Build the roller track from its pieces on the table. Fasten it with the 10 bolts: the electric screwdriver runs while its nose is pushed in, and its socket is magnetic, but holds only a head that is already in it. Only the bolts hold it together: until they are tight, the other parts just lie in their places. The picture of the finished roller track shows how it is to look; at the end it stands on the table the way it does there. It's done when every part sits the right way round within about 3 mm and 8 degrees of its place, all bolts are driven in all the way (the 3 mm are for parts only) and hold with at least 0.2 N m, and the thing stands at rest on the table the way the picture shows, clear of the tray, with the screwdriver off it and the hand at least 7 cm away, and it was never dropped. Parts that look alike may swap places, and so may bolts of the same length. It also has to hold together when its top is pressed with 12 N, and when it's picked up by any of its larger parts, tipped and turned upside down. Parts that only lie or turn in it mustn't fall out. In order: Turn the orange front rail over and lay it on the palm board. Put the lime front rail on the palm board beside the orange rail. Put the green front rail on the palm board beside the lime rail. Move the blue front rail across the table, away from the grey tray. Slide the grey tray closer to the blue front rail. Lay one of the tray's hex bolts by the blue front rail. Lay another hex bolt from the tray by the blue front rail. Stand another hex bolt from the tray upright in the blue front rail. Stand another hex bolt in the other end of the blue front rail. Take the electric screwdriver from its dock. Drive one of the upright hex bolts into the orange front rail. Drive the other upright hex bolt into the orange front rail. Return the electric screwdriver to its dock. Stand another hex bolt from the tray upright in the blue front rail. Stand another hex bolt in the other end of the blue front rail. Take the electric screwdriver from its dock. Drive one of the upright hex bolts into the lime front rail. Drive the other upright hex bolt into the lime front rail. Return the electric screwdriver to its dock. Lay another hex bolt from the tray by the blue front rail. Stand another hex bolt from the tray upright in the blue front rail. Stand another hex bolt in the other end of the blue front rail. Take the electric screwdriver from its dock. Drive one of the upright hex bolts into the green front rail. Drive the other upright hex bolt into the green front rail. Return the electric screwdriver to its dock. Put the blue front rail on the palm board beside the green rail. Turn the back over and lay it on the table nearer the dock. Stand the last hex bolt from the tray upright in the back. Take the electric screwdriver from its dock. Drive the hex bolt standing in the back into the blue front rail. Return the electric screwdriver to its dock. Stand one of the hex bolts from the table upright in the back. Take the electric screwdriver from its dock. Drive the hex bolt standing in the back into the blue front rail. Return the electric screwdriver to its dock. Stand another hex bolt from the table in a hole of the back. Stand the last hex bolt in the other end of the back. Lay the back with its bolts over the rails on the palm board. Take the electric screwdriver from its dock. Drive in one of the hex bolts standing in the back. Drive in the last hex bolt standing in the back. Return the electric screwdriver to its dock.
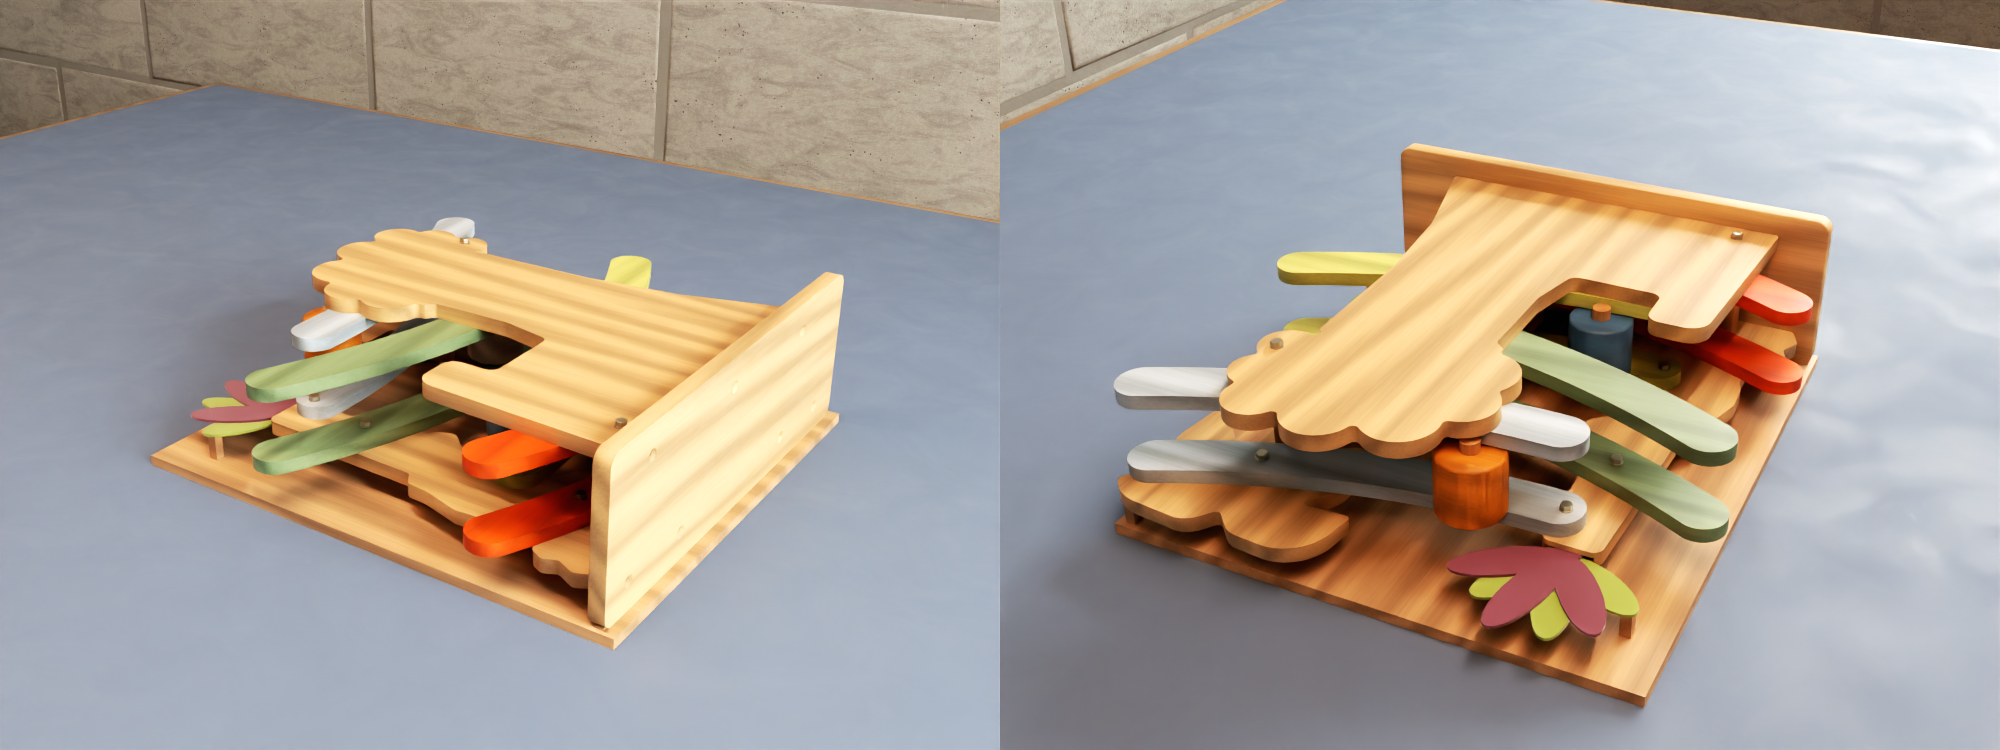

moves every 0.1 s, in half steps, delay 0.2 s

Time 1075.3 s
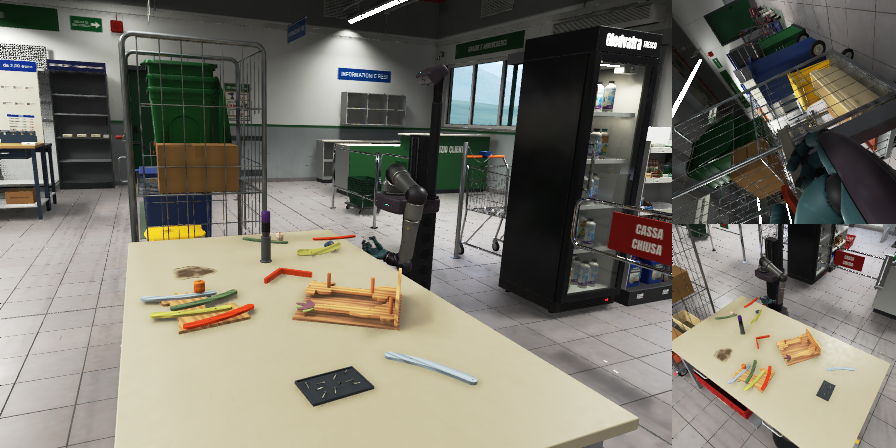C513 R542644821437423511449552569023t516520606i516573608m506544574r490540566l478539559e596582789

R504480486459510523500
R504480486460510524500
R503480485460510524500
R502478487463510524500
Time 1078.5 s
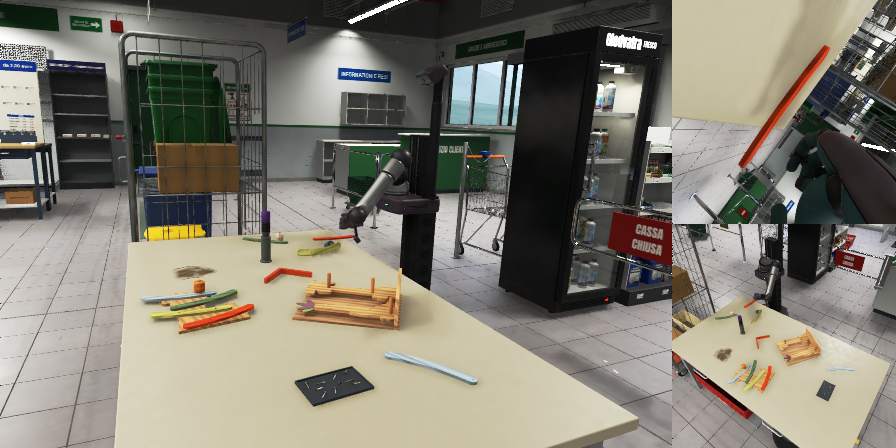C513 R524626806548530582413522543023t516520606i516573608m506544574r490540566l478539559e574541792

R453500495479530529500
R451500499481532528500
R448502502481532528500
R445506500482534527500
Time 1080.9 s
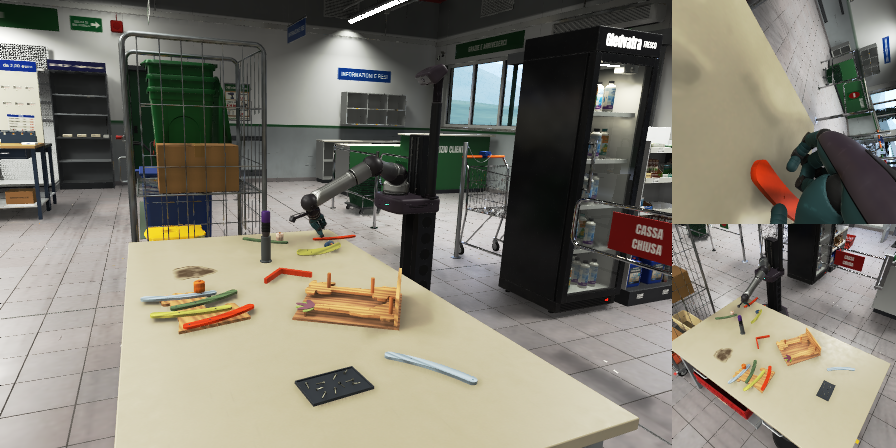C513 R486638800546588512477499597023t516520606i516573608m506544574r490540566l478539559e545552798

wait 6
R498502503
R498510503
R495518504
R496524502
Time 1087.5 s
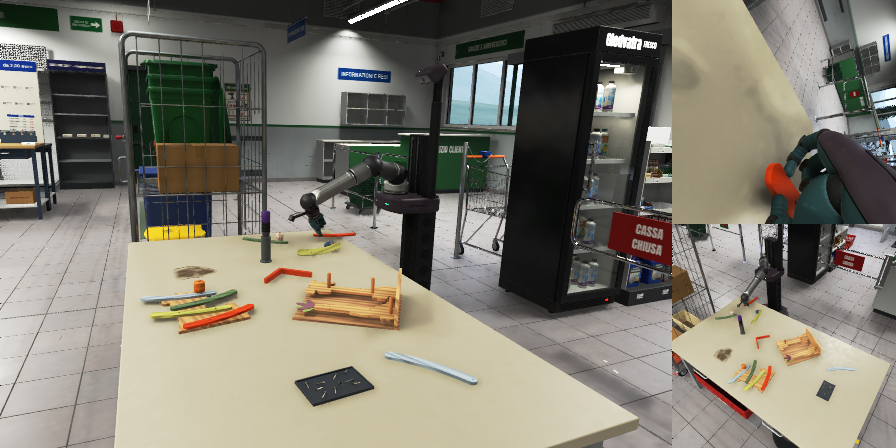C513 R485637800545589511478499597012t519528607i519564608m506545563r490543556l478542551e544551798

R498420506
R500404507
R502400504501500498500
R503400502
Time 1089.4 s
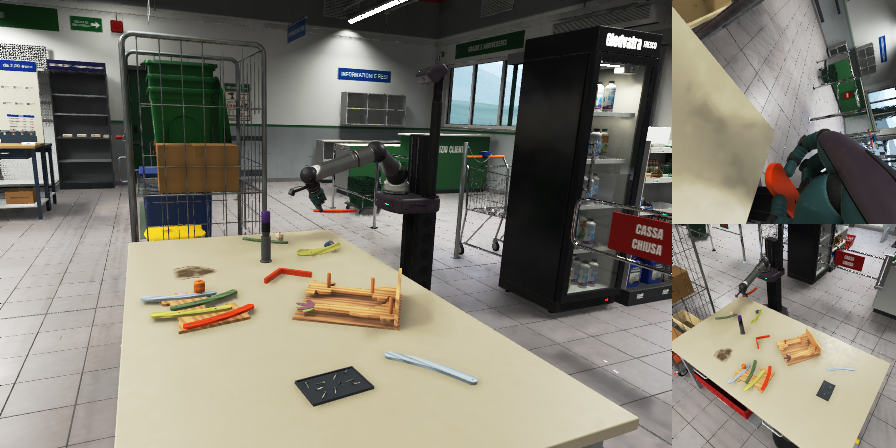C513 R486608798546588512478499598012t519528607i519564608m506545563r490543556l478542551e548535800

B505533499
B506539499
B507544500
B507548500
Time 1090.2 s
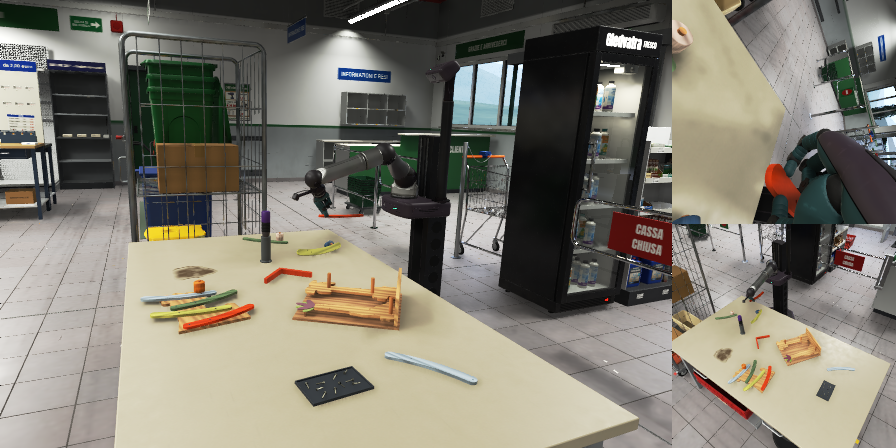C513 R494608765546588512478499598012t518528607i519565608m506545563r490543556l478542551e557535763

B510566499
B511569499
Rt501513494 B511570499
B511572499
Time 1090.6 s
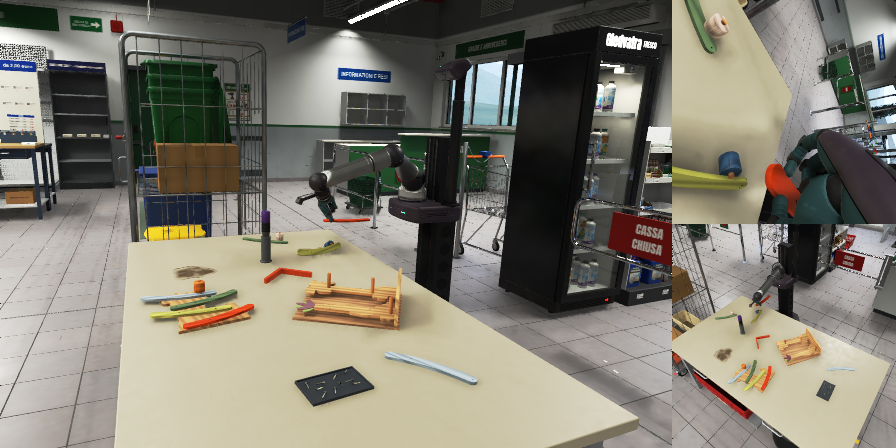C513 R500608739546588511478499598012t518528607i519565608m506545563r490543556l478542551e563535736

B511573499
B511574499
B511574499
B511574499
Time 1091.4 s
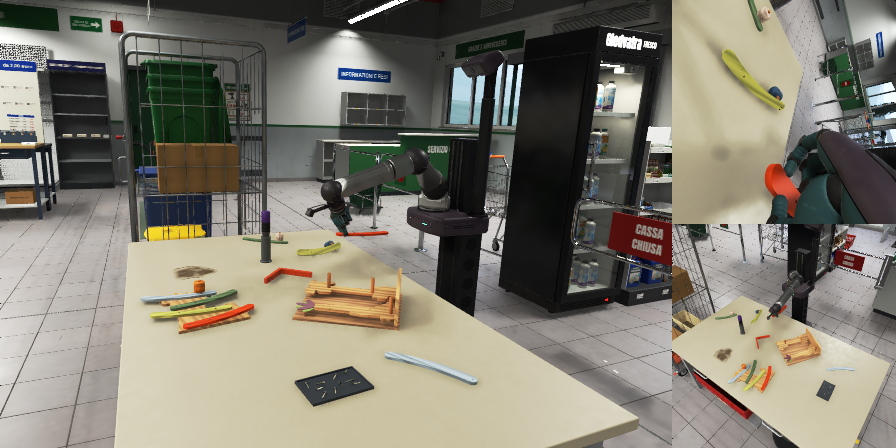C513 R513608682546588511479498598012t518528607i519564608m506545563r490543556l478542551e575535684

B511567500
B510564499
B509561499
B508557499
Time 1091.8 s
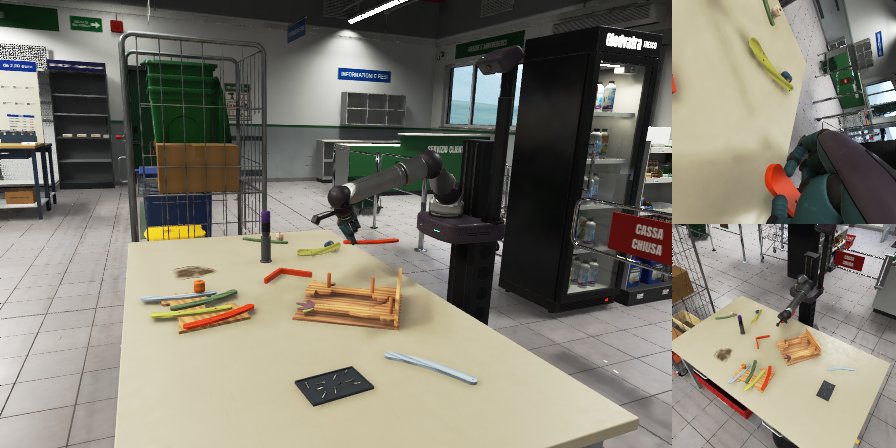C513 R519608653546588511479498598012t518528607i519564608m506545563r490543556l478542551e582535655

B508554499
Rt501513493 B508549499
B507545500
B506540500
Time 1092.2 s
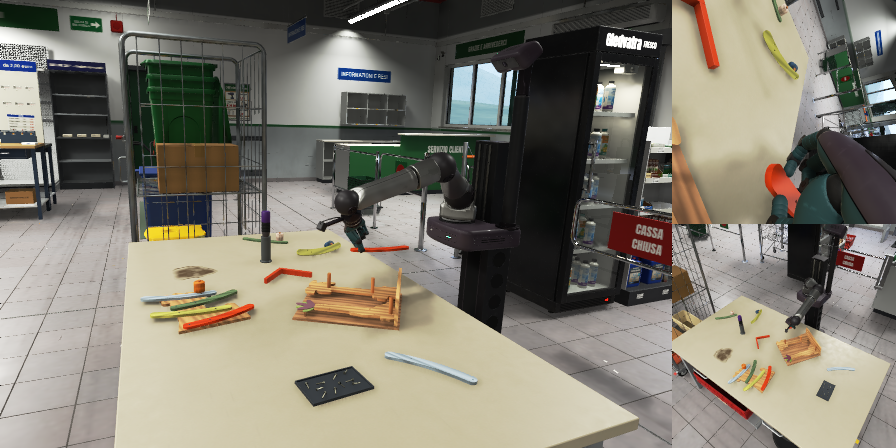C513 R525608627546588511479499598012t518528607i519564608m506545563r490543556l478542551e588535626

B505535499
B505530499
B504525500
B503519500
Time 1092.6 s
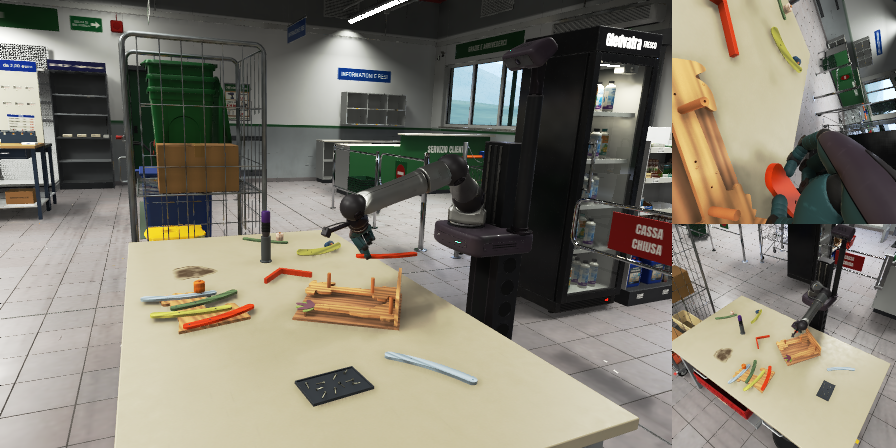C513 R529608611546588511480498598012t518528607i519565608m506545563r490543556l478542551e592535611

B502513500
B501508500
hold
hold
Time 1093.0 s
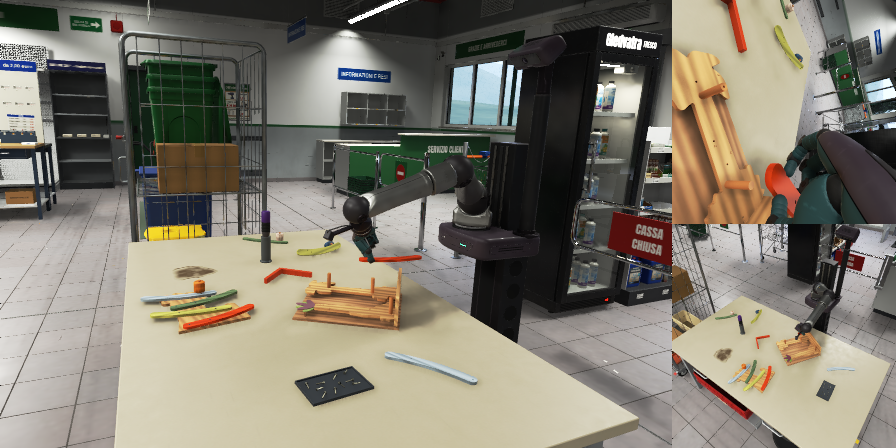C513 R530608604546588511480498598012t518528607i519565608m506545563r490543556l478542551e593535604

hold
hold
hold
hold
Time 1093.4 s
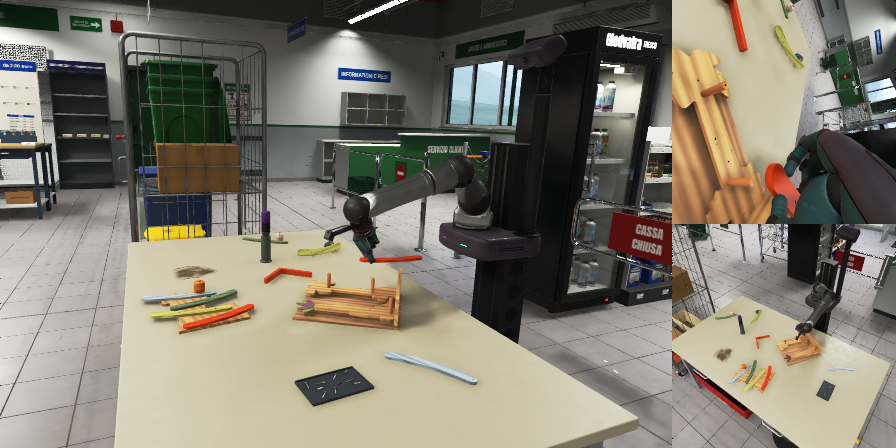C513 R530608604546588511480499598012t518528607i519565608m506545563r490543556l478542551e593535604

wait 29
Rt500513494
hold
Rt500513493
hold
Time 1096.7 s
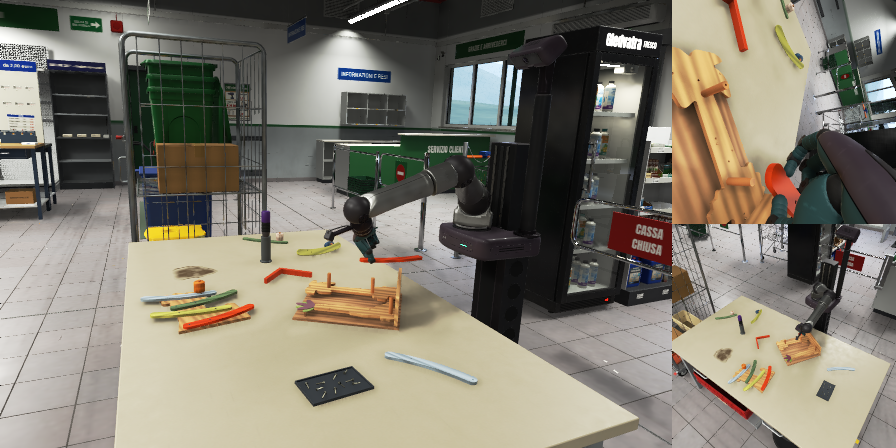C513 R530608603546588511480499598012t518528607i519564608m506545563r490543556l478542551e593535604

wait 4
R503496499500498500500
R504496498500494500500
R506492487500486500500
R505490477500476500500
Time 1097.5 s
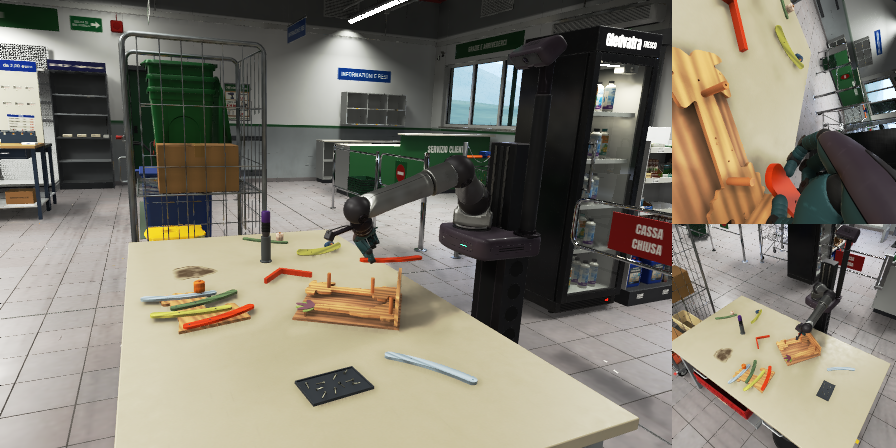C513 R531607603546588512478498598012t518528607i519565608m506545563r490543556l478542551e594535604

R506488461500468500500
R511490447500460500500
R513494437499456502500
R516500429499454502500
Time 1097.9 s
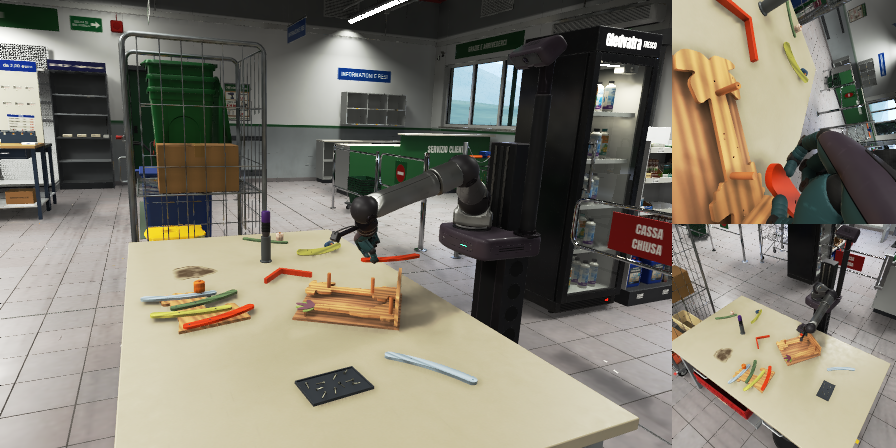C513 R531606597543588519462498593012t518528607i519565608m506545563r490543556l478542551e598534602

R516502424500456500500
R515506419500456500500
R512506417500454500500
R507506413500454500500
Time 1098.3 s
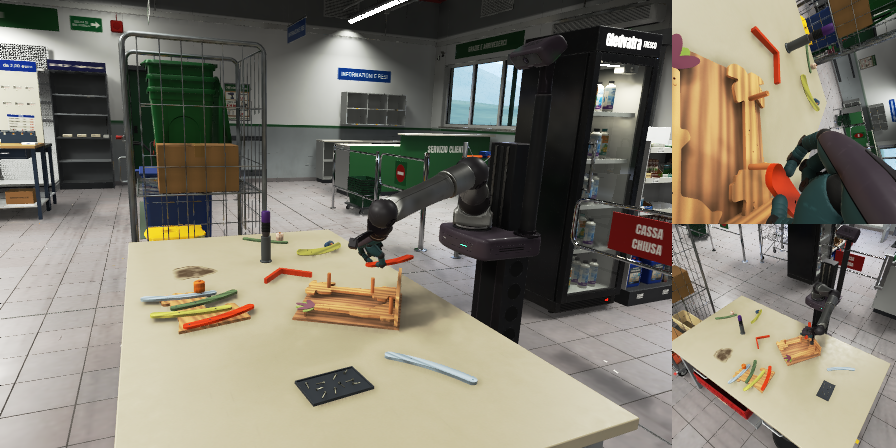C513 R533606586537588529442498581012t518528607i519565608m506545563r490543556l478542551e602535600

R504510417503456499500
R503514423503460499500
R503524437501468498500
R503534452501474498500
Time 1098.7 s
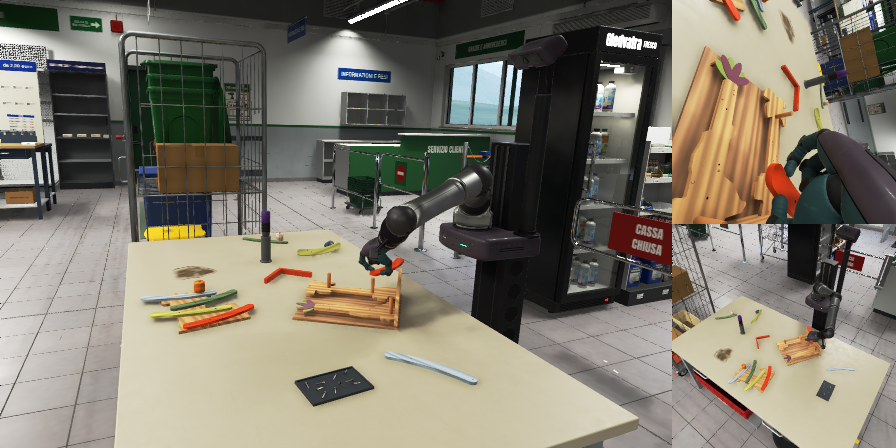C513 R534608570527588540420498560011t518528607i519565608m506545563r490543556l478542551e605543597

R503544471
R503550488500492500500
R503552499
R502550504498500499500
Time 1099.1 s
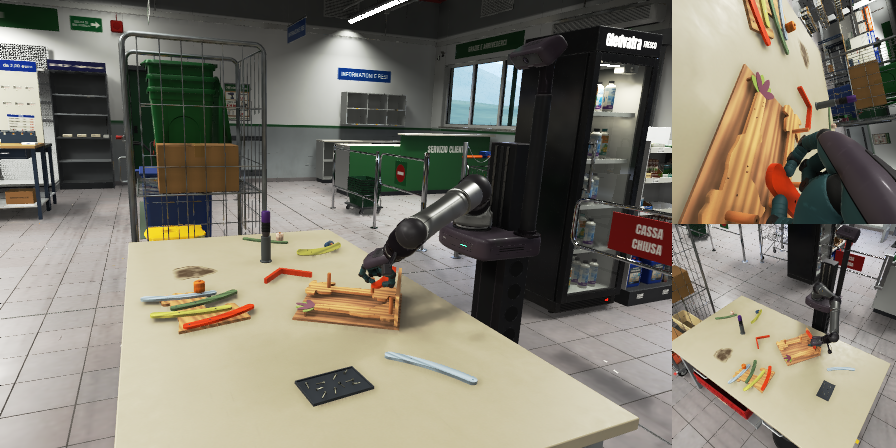C513 R534615563523587543414498551011t518528607i519565608m506545563r490543556l478542551e604550595

R499548504498502499500
R498544506
R499534504
R501524506
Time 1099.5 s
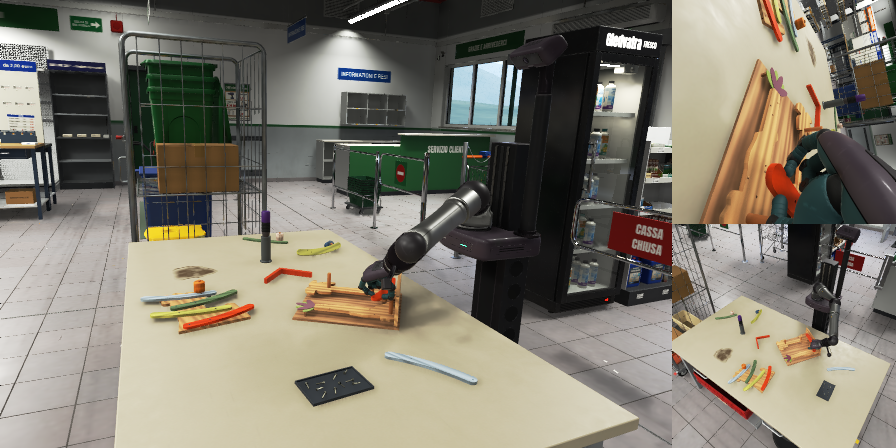C513 R534624564524587543414499551011t518528607i519565608m506545563r490543556l478542551e603554595

R502512504
hold
hold
R501498503
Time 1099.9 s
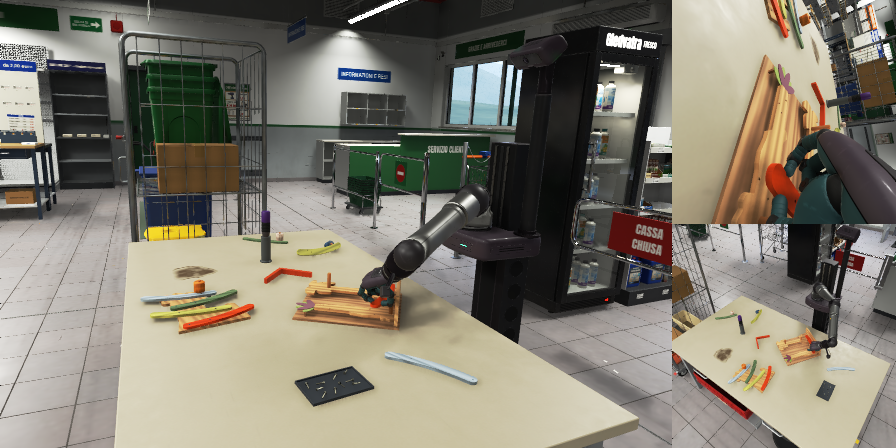C513 R534628564524587543414499551011t518528607i519565608m506545563r490543556l478542551e603555594

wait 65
R501498503500502500500
hold
R499500502503504499500
R499502502505504496500
R499504502506506494500
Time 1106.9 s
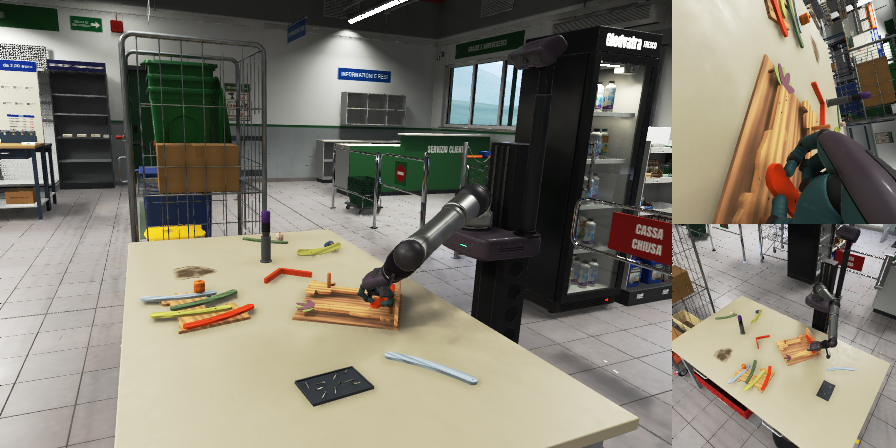C513 R534628564524587543414499552011t518528607i519565608m506545563r490543556l478542551e602556595

R498504503506508494500
R501506503506508494500
R501510503
R502516504
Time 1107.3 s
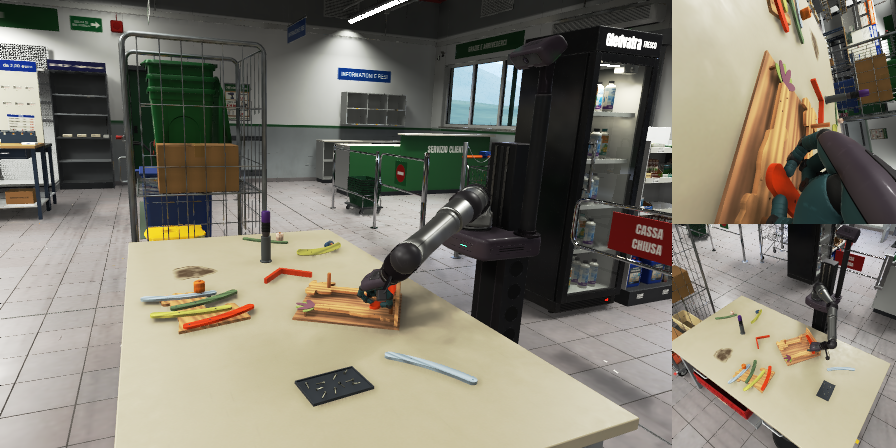C513 R533628564528585545416499555011t518528607i519565608m506545563r490543556l478542551e596563596

R503520502
R502520504
R502516504
R502510504
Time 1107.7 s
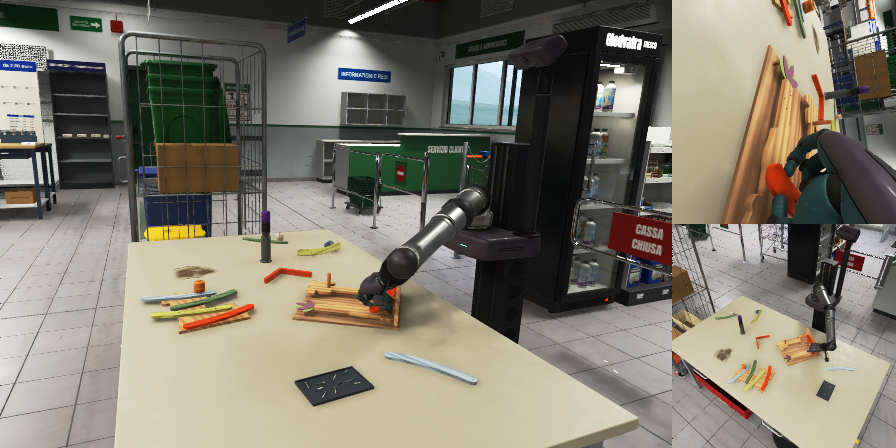C513 R534631564530584546417499556011t518528607i519565608m506545563r490543556l478542551e593568597

hold
hold
hold
hold
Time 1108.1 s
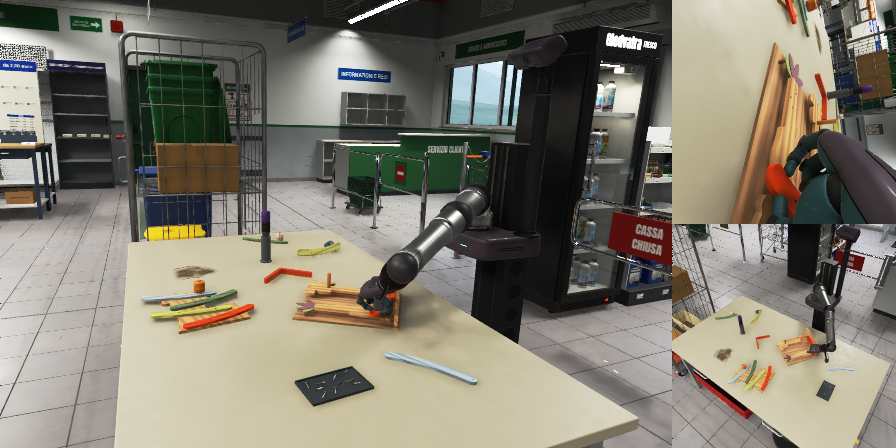C513 R534633564530584545417499556011t518528607i519565608m506545563r490543556l478542551e593569597

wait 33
R501498503500502500500
R499498504499502504500
R500502507499504504500
R501502506499502504500
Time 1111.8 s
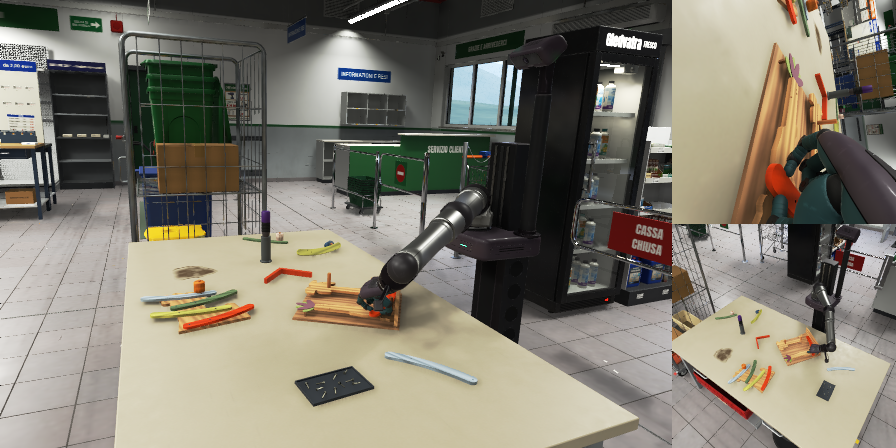C513 R533633563530584545417499556011t518528607i519565608m506545563r490543556l478542551e592570598

R501506506
R501506503
R502506504
R504504505
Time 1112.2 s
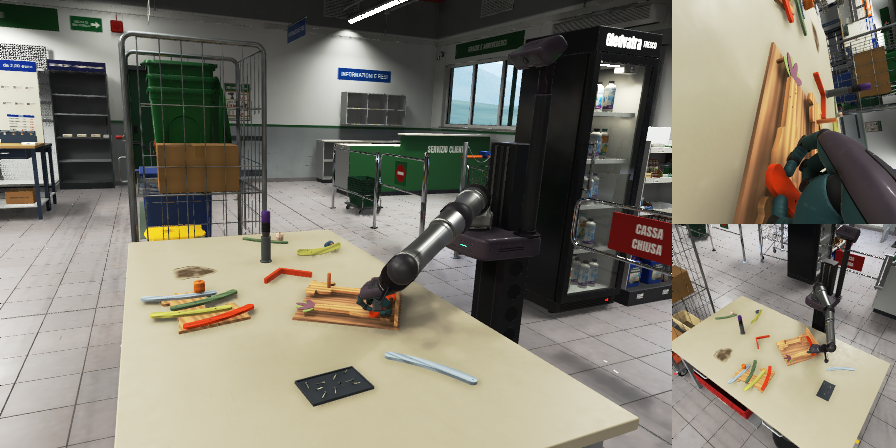C513 R533635564529584545418497557011t518528607i519565608m506545563r490543556l478542551e593570598

R504504505
hold
hold
R502500504
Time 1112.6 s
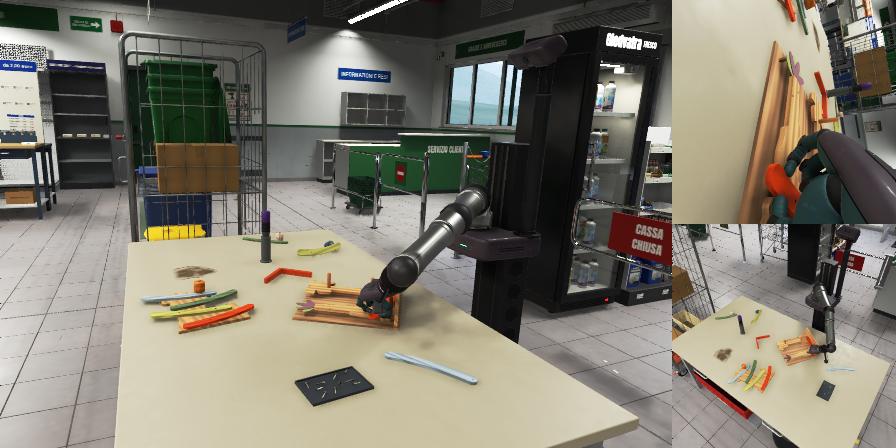C513 R533636564529584545418497557011t518528607i519565608m506545563r490543556l478542551e593570597

hold
R501500506
hold
hold
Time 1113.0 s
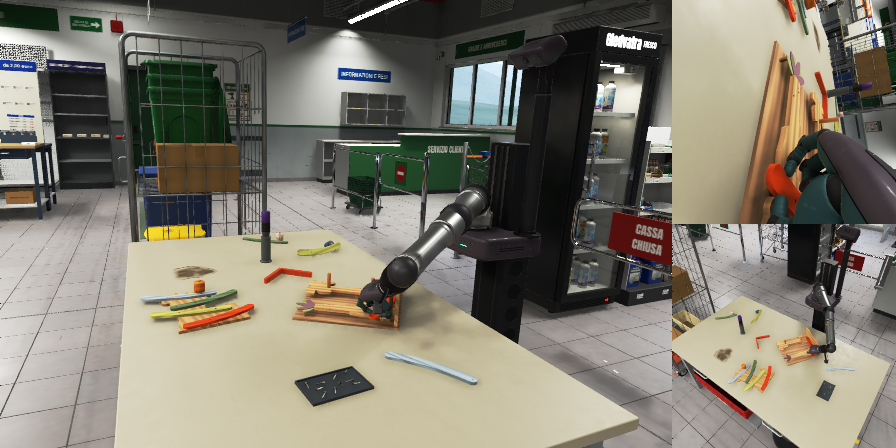C513 R533636564529585545418497557011t517528607i519565608m506545563r490543556l478542551e593571597

R499500504
hold
R498498503
R499500502t502513494
hold
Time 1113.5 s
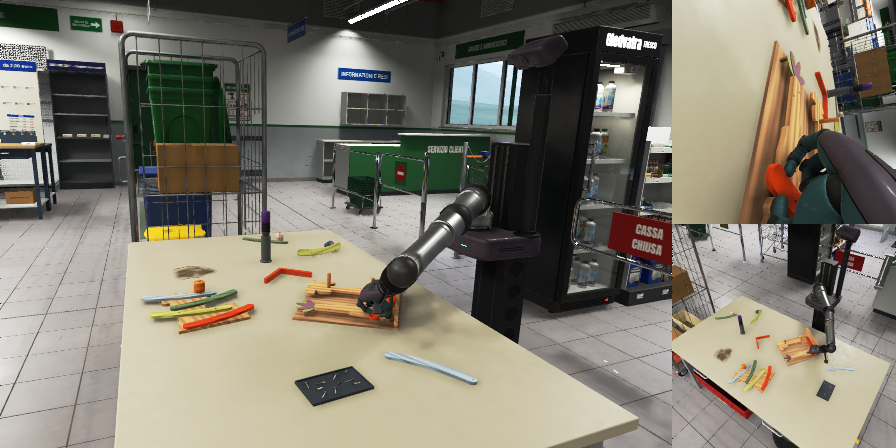C513 R533636564529584545418498557011t517528607i519565608m506545563r490543556l478542551e592571598

R501500503
hold
hold
hold
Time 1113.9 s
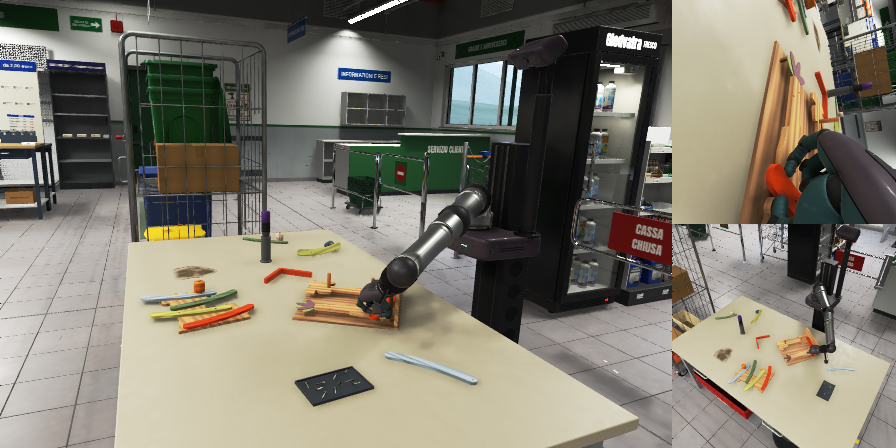C513 R533636564529584545418497558011t517528607i519565608m506545563r490543556l478542551e592572598

R499498504
hold
hold
hold
hold
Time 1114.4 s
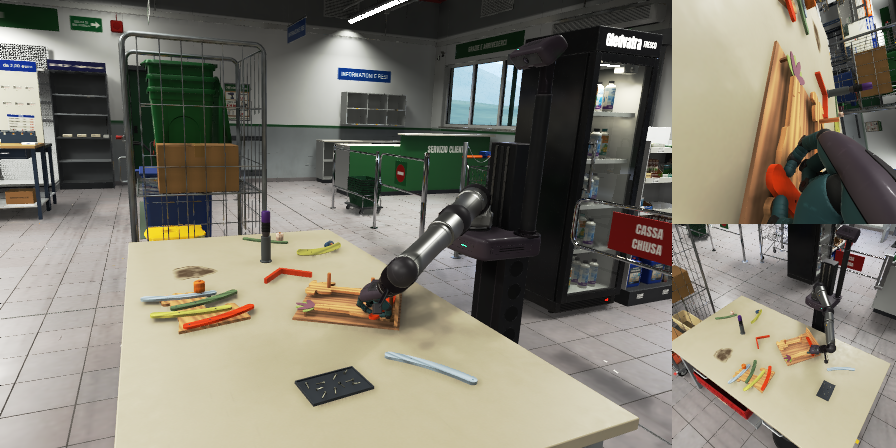C513 R533636564529584545418498557011t517528607i519565608m506545563r490543556l478542551e592572598

R501498503
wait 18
Rt503513494
hold
hold
hold
hold
hold
hold
hold
hold
hold
hold
hold
hold
hold
hold
hold
Rt503512494i501487493
Rt503509496i501489495
Rt502506498i500493497
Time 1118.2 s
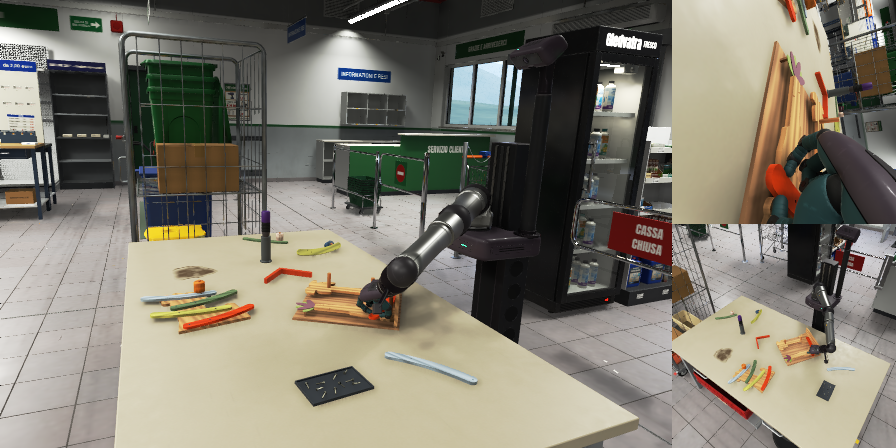C513 R533636564529584545418498557012t517528607i518565608m506545563r490543556l478542551e592572598

Rt501502499i501497499
Rt500499500i501501500
Rt500497500i501503500
Rt500495501i500505500
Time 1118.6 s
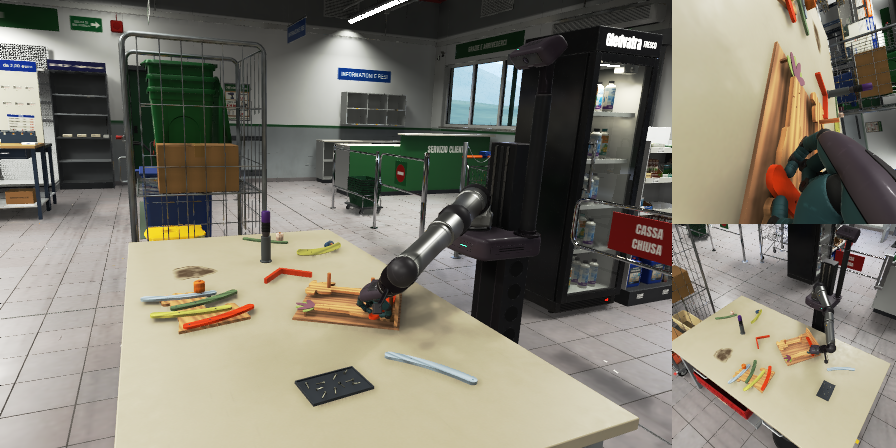C513 R533636564529585545418498557012t517528607i518565608m506545563r490543556l478542551e592572598

hold
Rt500498500m500499502r500499502l500499502
Rt500499499i500501500
Rt499496499i499504500m500499504r500499504l500499503
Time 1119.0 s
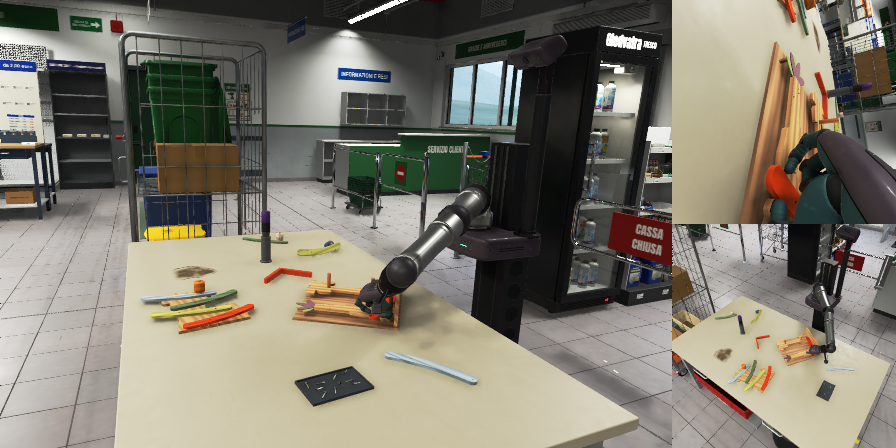C513 R533636564529584545418497557018t517524607i518570608m506544563r490543556l478542551e592572598

Ri499504499m500500506r500499505l500499504
Rm500500506r500499506l500499504
Rm500500506r500499505l500499504
Ri499500500r500499504l501499503
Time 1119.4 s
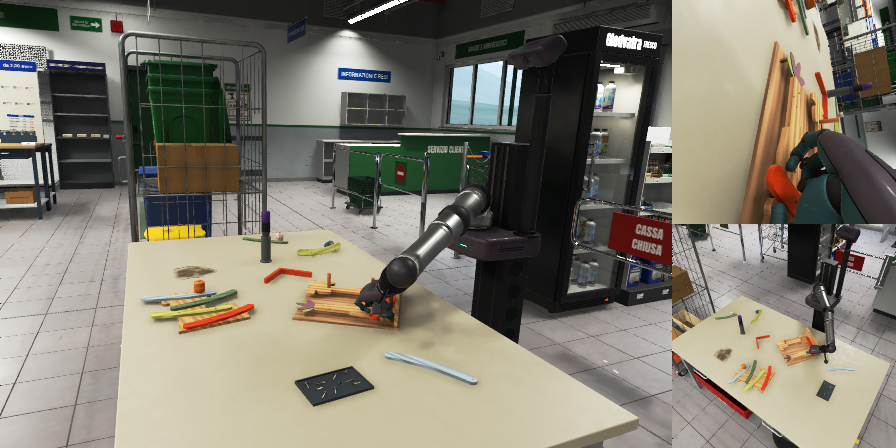C513 R533636564529584545418497557024t516520606i517573608m506543570r490541562l478540556e592572598

R502494504l501499503
R502490504t501501500m500500501
R502478504m500500501r500500501l500500501
R502466504
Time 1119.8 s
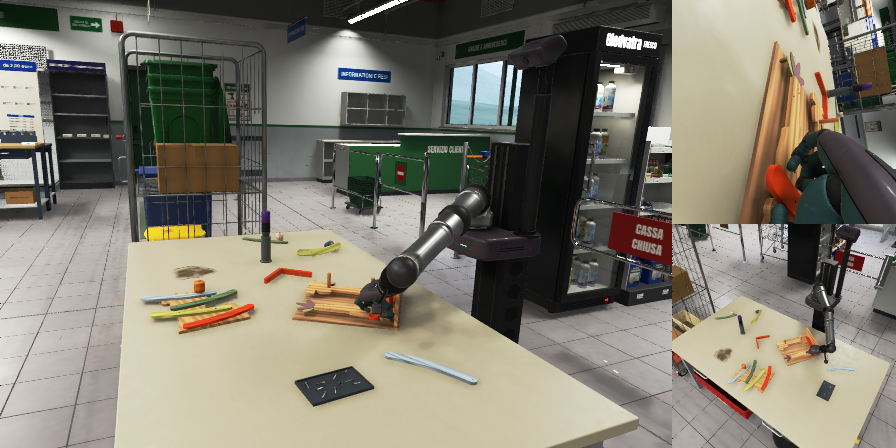C513 R533635564529584545418497557024t516520606i516573608m506543573r490540565l479539559e592571598

R502452504
R502448504
R501454503
R501466503
